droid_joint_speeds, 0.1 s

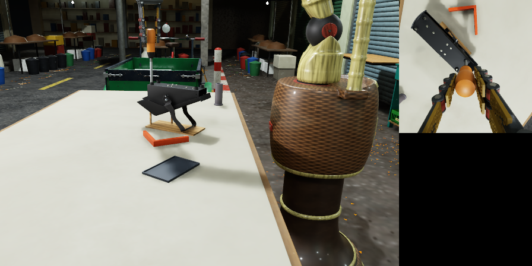R joints -1 21 15 77 0 67 67, 682 11 352, 0 0 -100, 91 41 0, 36. Torso joints 215. Base. Camera 456 1288 400, 3 -95 -31, -100 -3 1

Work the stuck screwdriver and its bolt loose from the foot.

[-0.01, 0.00, 0.00, 0.00, 0.00, -0.01, 0.01, 0.85, 0.000, 0.000, 0.000, 0.00]
